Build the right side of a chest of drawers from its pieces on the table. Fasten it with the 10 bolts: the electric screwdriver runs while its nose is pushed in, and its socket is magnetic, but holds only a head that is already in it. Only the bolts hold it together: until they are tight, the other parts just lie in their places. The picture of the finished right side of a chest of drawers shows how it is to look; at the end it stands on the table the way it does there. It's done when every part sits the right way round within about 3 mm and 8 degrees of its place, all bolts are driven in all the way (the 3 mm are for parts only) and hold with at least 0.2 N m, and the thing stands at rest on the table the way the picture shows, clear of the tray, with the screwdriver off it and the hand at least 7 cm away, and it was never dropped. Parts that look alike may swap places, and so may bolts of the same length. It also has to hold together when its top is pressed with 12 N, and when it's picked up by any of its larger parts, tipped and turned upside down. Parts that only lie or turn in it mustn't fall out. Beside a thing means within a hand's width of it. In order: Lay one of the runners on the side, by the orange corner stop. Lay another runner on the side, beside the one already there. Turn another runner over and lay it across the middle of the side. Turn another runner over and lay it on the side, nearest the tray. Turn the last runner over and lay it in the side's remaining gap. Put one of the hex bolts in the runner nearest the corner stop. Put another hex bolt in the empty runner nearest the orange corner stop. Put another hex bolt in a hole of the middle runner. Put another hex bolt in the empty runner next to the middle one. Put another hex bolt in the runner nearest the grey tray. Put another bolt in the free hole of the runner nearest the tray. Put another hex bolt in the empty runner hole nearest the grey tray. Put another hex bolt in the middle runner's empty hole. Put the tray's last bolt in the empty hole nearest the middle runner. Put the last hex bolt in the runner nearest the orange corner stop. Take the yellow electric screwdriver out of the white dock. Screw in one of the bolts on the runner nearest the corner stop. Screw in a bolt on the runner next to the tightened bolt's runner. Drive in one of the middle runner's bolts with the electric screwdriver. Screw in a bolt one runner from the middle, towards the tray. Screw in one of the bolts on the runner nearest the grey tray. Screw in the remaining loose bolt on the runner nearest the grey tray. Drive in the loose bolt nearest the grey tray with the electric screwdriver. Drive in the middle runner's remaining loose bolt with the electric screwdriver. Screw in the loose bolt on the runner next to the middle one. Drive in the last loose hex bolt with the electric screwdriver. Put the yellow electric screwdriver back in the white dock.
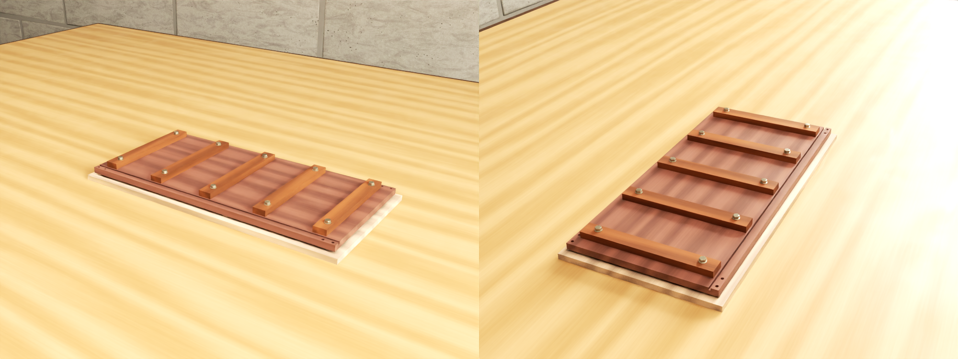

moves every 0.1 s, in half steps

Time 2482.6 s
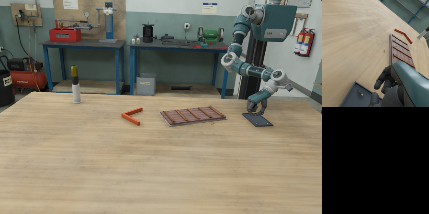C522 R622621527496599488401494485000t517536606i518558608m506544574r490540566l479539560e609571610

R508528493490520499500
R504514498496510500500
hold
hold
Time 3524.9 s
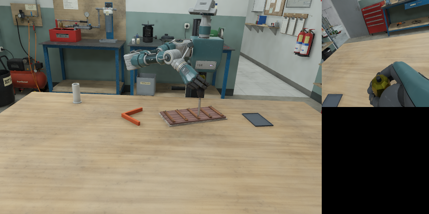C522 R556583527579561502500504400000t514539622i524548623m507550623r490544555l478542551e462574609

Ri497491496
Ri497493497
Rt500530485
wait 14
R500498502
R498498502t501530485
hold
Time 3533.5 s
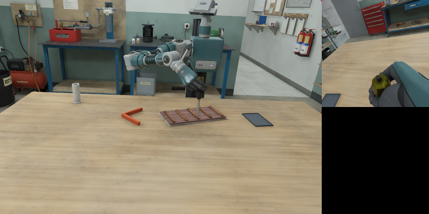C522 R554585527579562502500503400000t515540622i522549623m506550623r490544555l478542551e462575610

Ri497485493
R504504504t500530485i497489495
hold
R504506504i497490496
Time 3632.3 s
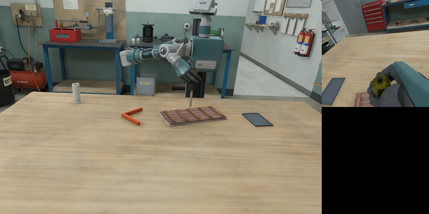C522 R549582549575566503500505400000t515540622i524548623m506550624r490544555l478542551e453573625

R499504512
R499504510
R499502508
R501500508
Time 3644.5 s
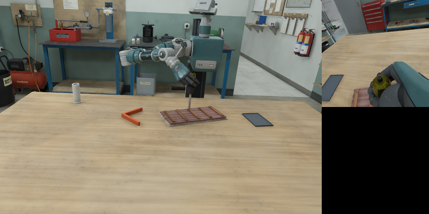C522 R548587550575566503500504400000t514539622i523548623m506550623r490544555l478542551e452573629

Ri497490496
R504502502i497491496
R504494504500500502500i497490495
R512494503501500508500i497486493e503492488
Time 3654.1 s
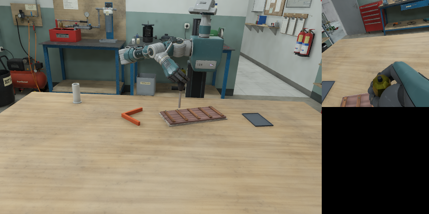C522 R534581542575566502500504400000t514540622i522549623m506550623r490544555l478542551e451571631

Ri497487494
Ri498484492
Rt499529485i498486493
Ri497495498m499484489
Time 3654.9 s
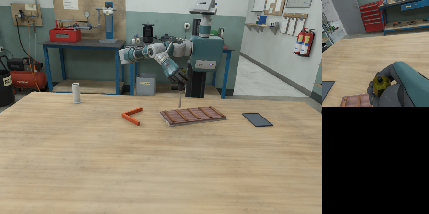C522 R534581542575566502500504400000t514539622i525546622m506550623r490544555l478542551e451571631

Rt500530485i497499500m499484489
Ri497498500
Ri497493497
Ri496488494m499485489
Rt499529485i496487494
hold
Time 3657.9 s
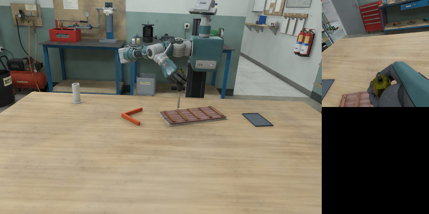C522 R532582544575566502500504400000t515540622i524548623m506550623r490544555l478542551e450570634

R499502508
R500500506
Ri497491496
hold
hold
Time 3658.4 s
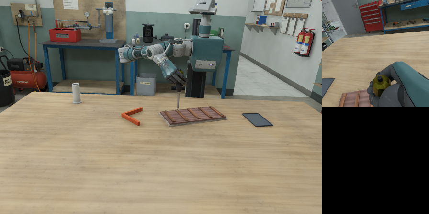C522 R532583545575566502500504400000t515540622i524548623m506550623r490544555l478542551e450570635

Ri497493497
Rm499484489
hold
Ri497491496
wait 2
Ri496493497
Ri496494498
Ri496493497
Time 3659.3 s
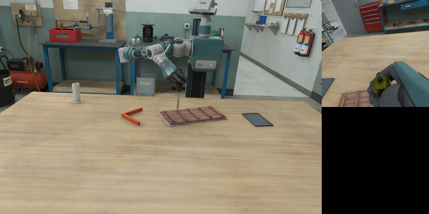C522 R532583545575566502500504400000t515540622i524549624m506550623r490544555l478542551e450570635

Ri496489495m499485489
Ri496487493
Ri497485493
Rt499529485i498481490
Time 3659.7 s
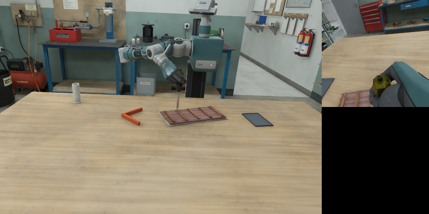C522 R532583545575566502500504400000t515540622i518551624m506550623r490544555l478542551e450570635

Ri499479489m499485490
Ri498485492
Ri497491496m499485489
hold
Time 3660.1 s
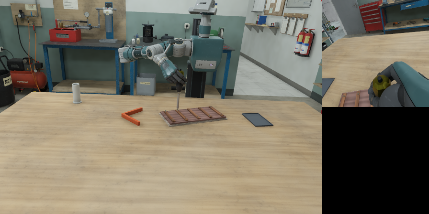C522 R532583545575566502500504400000t514539622i522548623m506550623r490544555l478542551e450570635

Ri498487494
Ri498484492m499485490
hold
hold
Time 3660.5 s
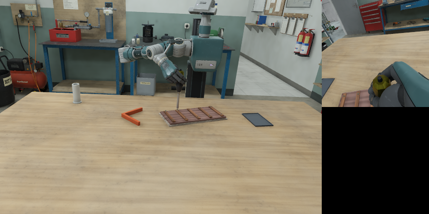C522 R532583545575566502500504400000t514539622i522548623m506550623r490544555l478542551e450570635

Ri497488494
Rm499485489
Ri497492497
Ri497500501m499484489
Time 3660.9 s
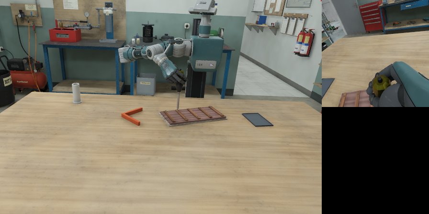C522 R532583545575566502500504400000t514539622i525546622m506550623r490544555l478542551e450570635

Ri497499500
Ri496490495m499485490
Ri496486493m499486490
Rm499485490
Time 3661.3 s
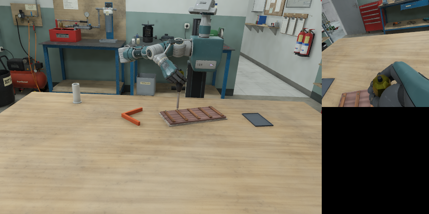C522 R532583545575566502500504400000t515540622i523550624m506550623r490544555l478542551e450570635

Rm499485489
Ri497494497m498484489
Ri497496498
Ri497495498
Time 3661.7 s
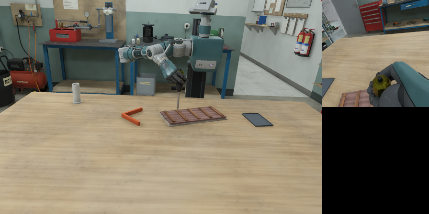C522 R532583545575566502500504400000t515540622i524548623m506550623r490544555l478542551e450570635

Ri497492497
Ri497490496
hold
Ri496491496
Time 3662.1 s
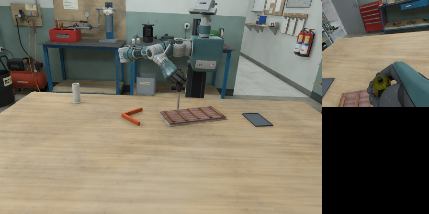C522 R532583545575566502500504400000t515540622i525548623m507550623r490544555l478542551e450570635

Ri496494497
Rt500529485i496493497
Ri497489495
Ri497488494
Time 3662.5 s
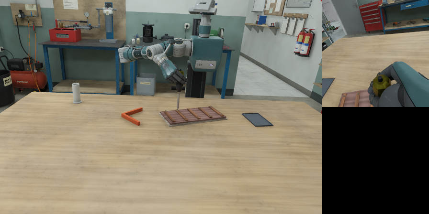C522 R532583545575566502500504400000t515540621i524549624m507550623r490544555l478542551e450570635

Ri496489495m498484489
Ri496495498
Ri497495498
Ri497485492m499485489
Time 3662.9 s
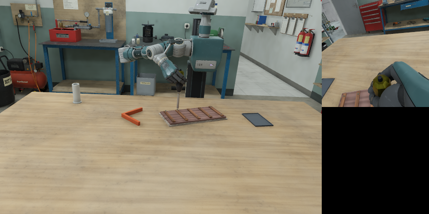C522 R532583545575566502500504400000t515540621i522550624m506550623r490544555l478542551e450570635

Rt499529486i497486493
Ri497489495
hold
Ri497487494m500486490
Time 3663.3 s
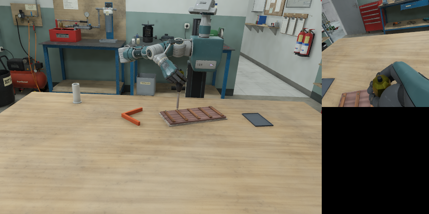C522 R532583545575566502500504400000t514539622i524548623m505550623r490544555l478542551e450570635

Rt499530485i497491496
Ri497495498m500485490
Rt500530485i497498500
Ri497494498
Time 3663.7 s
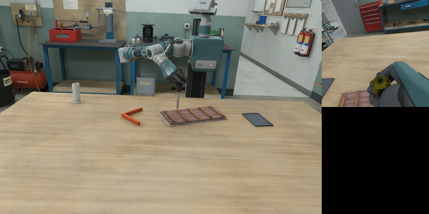C522 R532583545575566502500504400000t515540622i524550624m505550624r490544555l478542551e450570635

Ri496490495
Ri496487493m500486490
Ri496488494
Ri497491496m500485490
Ri497497499
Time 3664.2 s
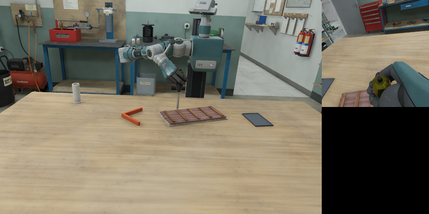C522 R532583545575566502500504400000t514540622i524547623m505550624r490544555l478542551e450570635

Ri497494498
Ri496492497
Ri496490495
Ri496488494
Ri497487494
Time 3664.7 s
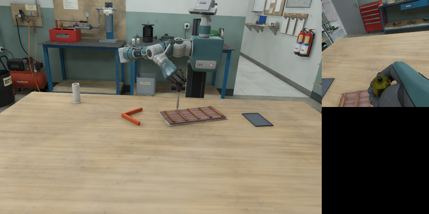C522 R532583545575566502500504400000t514540622i523549623m505550624r490544555l478542551e450570635

hold
Ri497492496
Ri497499500m499485489
Ri497498499
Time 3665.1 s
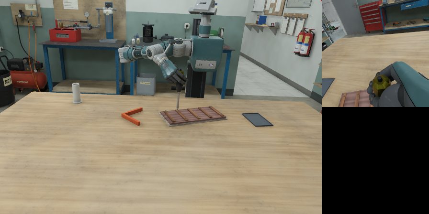C522 R532583545575566502500504400000t515540622i525549624m506550624r490544555l478542551e450570635

Ri496493497
Ri496489495m498484489
Ri496489495
Ri496488495
Ri497489495
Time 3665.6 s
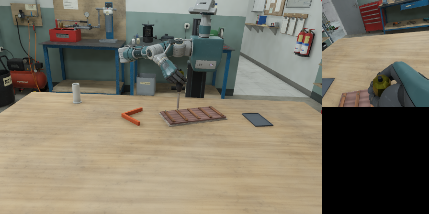C522 R532583545575566502500504400000t515540622i522550624m506550623r490544555l478542551e450570635

Ri497485493
Ri497483491
Ri496492497
Ri497493497
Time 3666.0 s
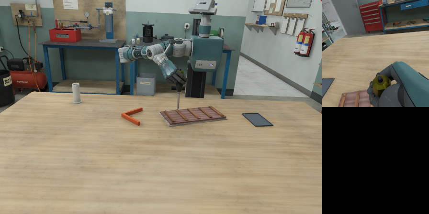C522 R532583545575566502500504400000t515540622i524548623m506550623r490544555l478542551e450570635

Ri497492497
Ri496488494
hold
Ri497485492
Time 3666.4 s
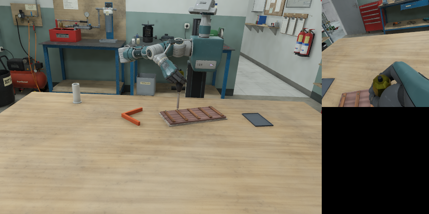C522 R532583545575566502500504400000t515540622i518551624m506550623r490544555l478542551e450570635

Rt499529485i499479489m499485490
hold
Ri498485492
Ri497490496
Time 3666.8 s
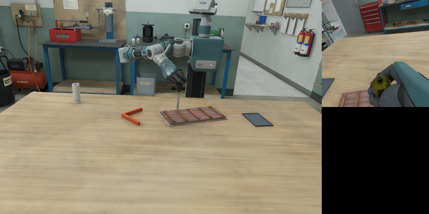C522 R532583545575566502500504400000t514539622i523547623m505550624r490544555l478542551e450570635

hold
Ri498487494m500486490
Ri498482490
Ri498481489
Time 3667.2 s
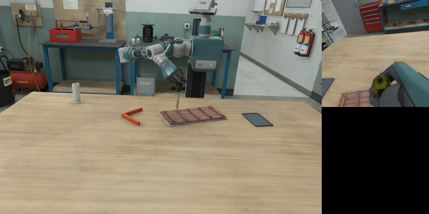C522 R532583545575566502500504400000t514539622i520550624m505550624r490544555l478542551e450570635

Rt499530485i498483491
Ri498489495
Ri498492497
Ri497494498
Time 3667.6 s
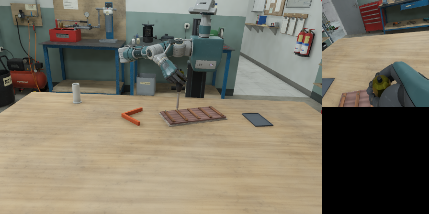C522 R532583545575566502500504400000t514539622i525546622m505550624r490544555l478542551e450570635

Ri497499500m500485490
Ri496493497
Ri496488494m500486490
Ri496487494
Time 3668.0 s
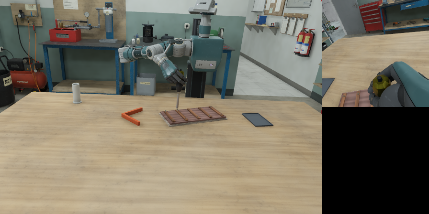C522 R532583545575566502500504400000t514540622i522550624m505550624r490544555l478542551e450570635

Ri497485493
Rt498529485i498482490
Ri498482491
Ri497488494m499485490
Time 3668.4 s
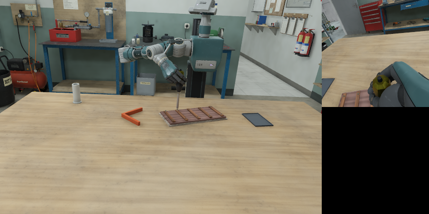C522 R532583545575566502500504400000t514539622i523547622m505550624r490544555l478542551e450570635

Rt499530485i497491497
Rm499485489
Ri497492497m498484489
Ri497485492
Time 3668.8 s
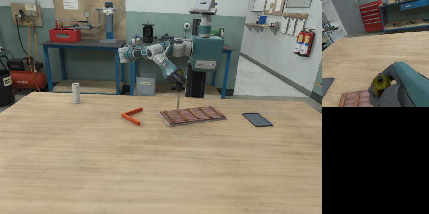C522 R532583545575566502500504400000t514539622i522550624m506550623r490544555l478542551e450570635

Rm499485490
Ri497487493
Rm499485489
Rm499485490
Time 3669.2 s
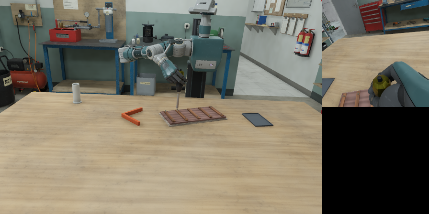C522 R532583545575566502500504400000t514539622i522549623m505550624r490544555l478542551e450570635

Ri498487494m500486490
Rm499485490
Ri498486493m499485489
Rt498530485i498483491m499486490
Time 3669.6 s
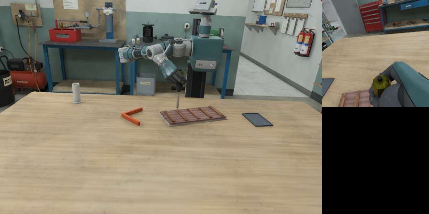C522 R532583545575566502500504400000t514539622i520550623m506550623r490544555l478542551e450570635

Rm499485490
Ri498488494
Ri497491497m499484489
Ri498489495m499485489
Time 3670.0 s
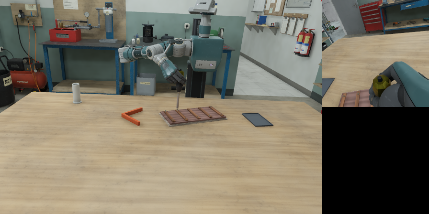C522 R532583545575566502500504400000t514539622i519550623m506550623r490544555l478542551e450570635

Ri499481490m499486490
Ri498483491
Ri497490495
Rm499485489
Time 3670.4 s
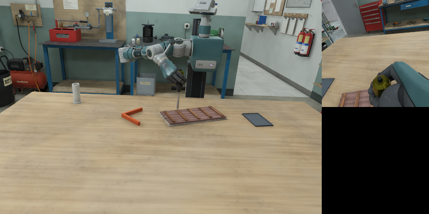C522 R532583545575566502500504400000t514539622i522548623m506550623r490544555l478542551e450570635

Ri498488494
Ri498486493
Ri498484492m499486490
hold
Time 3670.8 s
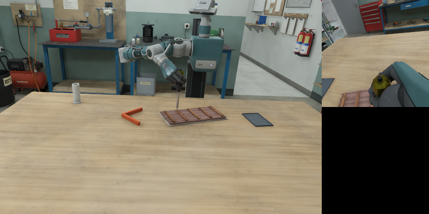C522 R532583545575566502500504400000t514539622i522548623m506550623r490544555l478542551e450570635

Ri498488495m499485490
Rt499530484i498491496m499484489
hold
Rm499485489
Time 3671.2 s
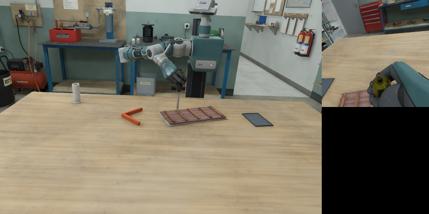C522 R532583545575566502500504400000t514539622i525547623m505550623r490544555l478542551e450570635

Ri497495498
Ri497497500m499485490
Ri497496499
Rt499530485i496491496
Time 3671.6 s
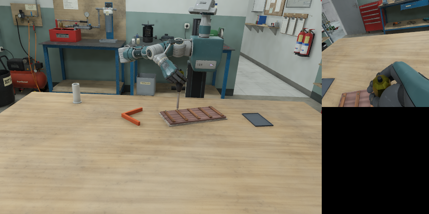C522 R532583545575566502500504400000t514540621i524551625m506550623r490544555l478542551e450570635

Ri496487493m498485489
Ri496488494
Ri497490496
Ri497496499m498484489
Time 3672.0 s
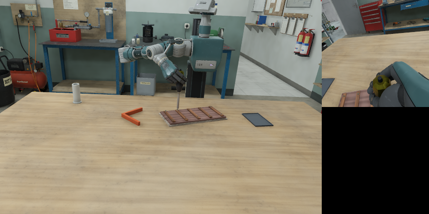C522 R532583545575566502500504400000t514539622i524548623m506550623r490544555l478542551e450570635

Ri497491496
Ri496491496m498485489
Ri496490495
hold
Ri497488494
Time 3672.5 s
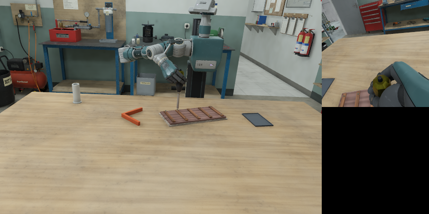C522 R532583545575566502500504400000t514540622i523549624m506550623r490544555l478542551e450570635

Ri497487494
Ri497489495
Ri497498500
Rm498484489
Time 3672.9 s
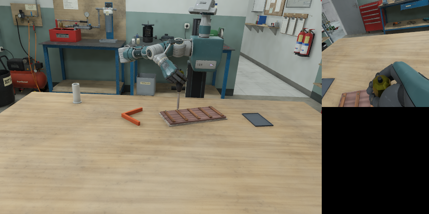C522 R532583545575566502500504400000t514539622i525548623m506550623r490544555l478542551e450570635

Ri496494498
Ri496488494m498485490
Ri496486493
hold
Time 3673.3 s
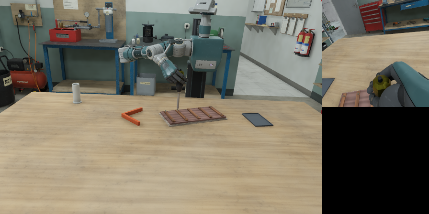C522 R532583545575566502500504400000t514539622i525547623m506550623r490544555l478542551e450570635

Rt500530485i496495498m498484489
Ri497499500
Ri497497499
Ri496489495m498485490
